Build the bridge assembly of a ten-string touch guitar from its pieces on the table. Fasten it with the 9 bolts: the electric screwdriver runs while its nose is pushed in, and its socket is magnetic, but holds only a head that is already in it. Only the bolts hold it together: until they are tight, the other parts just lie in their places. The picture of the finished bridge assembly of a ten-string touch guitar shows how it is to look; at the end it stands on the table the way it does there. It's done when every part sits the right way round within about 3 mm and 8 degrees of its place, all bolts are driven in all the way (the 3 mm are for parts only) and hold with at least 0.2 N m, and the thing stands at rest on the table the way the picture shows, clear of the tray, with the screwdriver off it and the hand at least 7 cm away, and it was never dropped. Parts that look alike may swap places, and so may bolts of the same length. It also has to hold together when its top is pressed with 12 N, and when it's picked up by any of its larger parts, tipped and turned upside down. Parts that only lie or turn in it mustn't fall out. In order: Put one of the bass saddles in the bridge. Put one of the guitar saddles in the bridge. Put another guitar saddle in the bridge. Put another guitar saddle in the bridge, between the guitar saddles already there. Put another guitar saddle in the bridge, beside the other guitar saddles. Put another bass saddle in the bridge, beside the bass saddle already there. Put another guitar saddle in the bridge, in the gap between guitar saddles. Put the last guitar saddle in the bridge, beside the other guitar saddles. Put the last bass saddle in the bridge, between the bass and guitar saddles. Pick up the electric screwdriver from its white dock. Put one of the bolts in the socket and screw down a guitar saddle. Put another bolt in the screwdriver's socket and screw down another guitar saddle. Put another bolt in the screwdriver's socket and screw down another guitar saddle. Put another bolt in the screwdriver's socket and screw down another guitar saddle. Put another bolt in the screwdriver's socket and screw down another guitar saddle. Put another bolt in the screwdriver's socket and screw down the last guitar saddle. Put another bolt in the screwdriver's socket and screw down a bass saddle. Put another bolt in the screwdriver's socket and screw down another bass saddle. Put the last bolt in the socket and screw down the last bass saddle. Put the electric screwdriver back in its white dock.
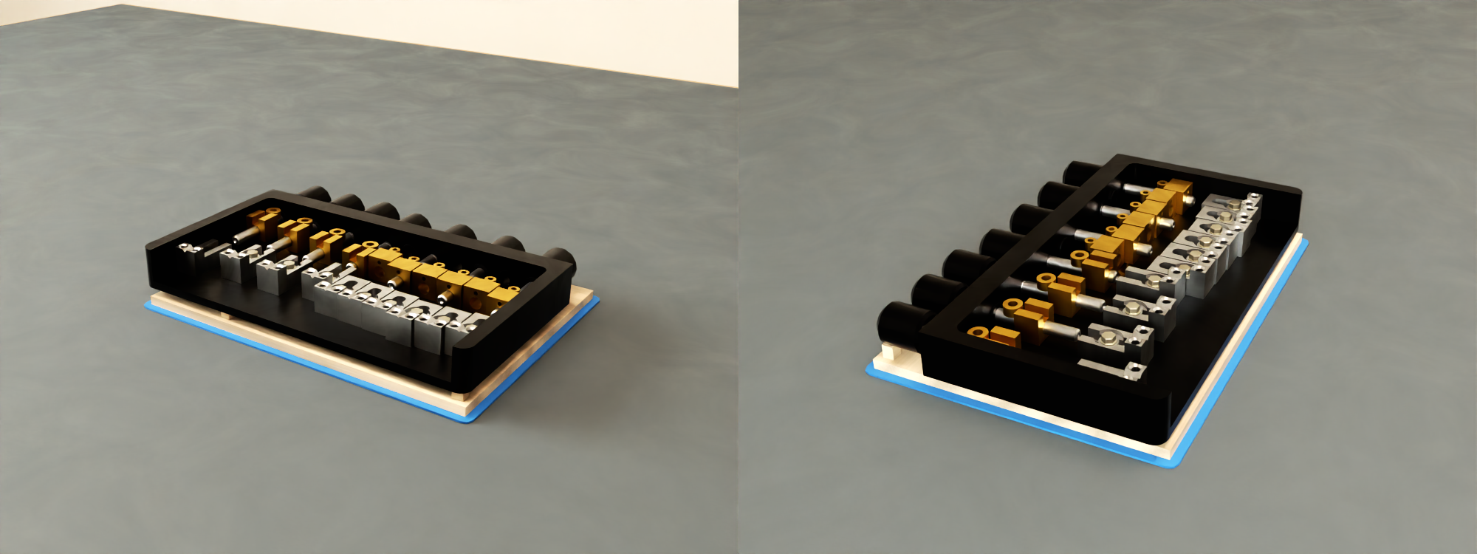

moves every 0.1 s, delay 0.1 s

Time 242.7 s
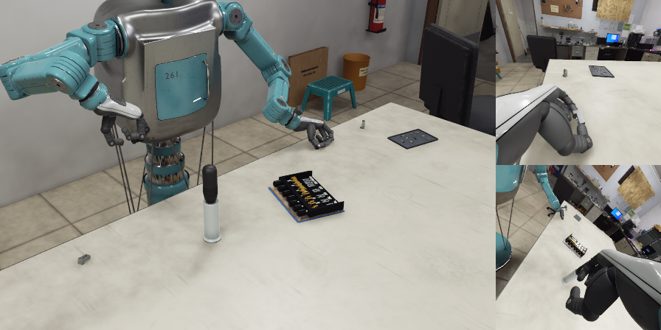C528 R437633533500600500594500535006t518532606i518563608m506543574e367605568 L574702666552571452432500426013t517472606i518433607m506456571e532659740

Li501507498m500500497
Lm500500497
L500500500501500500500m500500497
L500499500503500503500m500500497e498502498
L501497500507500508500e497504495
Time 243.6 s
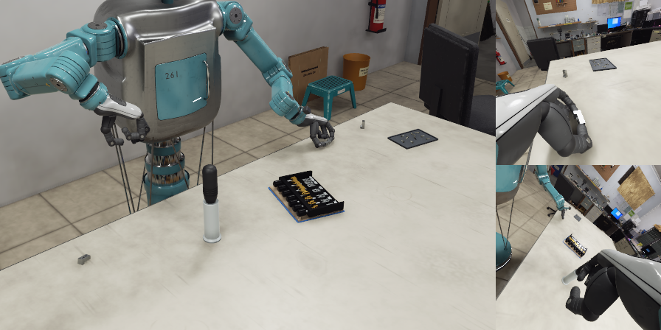C528 R437633533500600500594500535006t518532606i518563608m506543574e367605568 L573701666537587467432500426013t517473606i518433607m506455563e534660735

L501498497517501520500e538467473
L502498500515500516500e541458478
L503498503514499514500e532463480
L502499501515499516500e524467475
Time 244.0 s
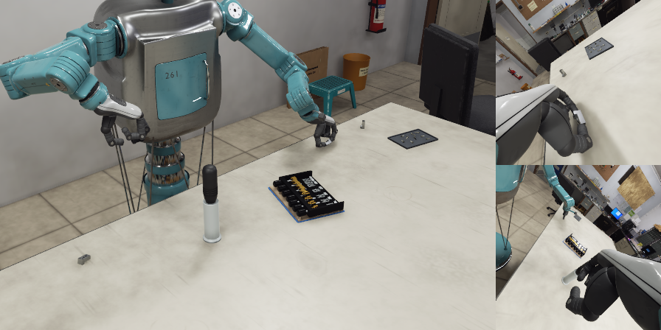C528 R437633533500600500594500535006t518532606i518563608m506543574e367604568 L572700666509599491432500427013t518473606i518433607m506455563e547649723

L502500499518500520500e520467466
L502500498520500523500e514469458
L502500497521500524500e506474453
L502500497520500523500e499480450
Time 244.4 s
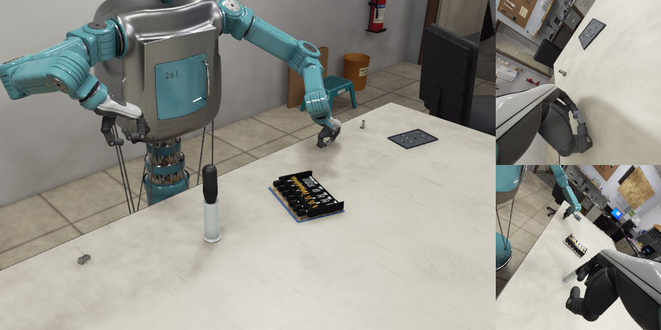C528 R437633533500600500594500535006t518532606i518563608m506543574e367604568 L572700668481597517432500427013t518472606i518433607m506455563e555636709

L502501498519500521500e491488449
L502502499517499519500e483496450
L502502499512499514500
L501503499507500508500t500495498i500505498
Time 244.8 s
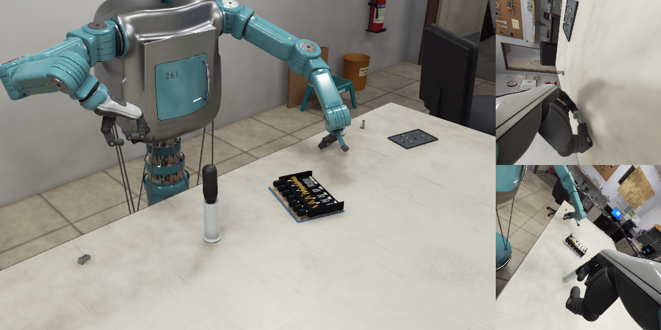C528 R437633533500600500594500535006t518532606i518563608m506543574e368605568 L572700667453577542432499426013t518472606i518433607m506455563e551630688

Lt500499500i500501500
Lt500501500i500499500
Lt500502500i500498500
L500501501500500500500t500503501i500498500
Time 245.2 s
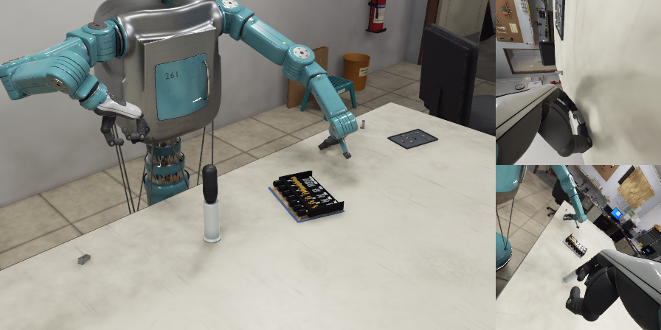C528 R437633533500600500594500535006t518532606i518563608m506543574e368605568 L572700667447571547433499426014t517473606i517433608m506455563e547632681

Lt500503501i500498500
L500501500t499507501i499494500m500501502
Lt499508501m500501506
Lt499508501i499495500m500502507
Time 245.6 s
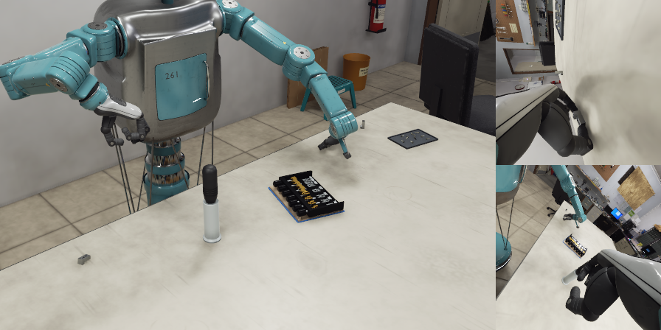C528 R437633533500600500594500535006t518532606i518563608m506543574e368605568 L572700667447571547433499426018t517476606i517430608m506455563e547632681

Lt500505500m500501507
Lm500500505
L500499500t501502499m500499504
L500497501498500498500t502501499
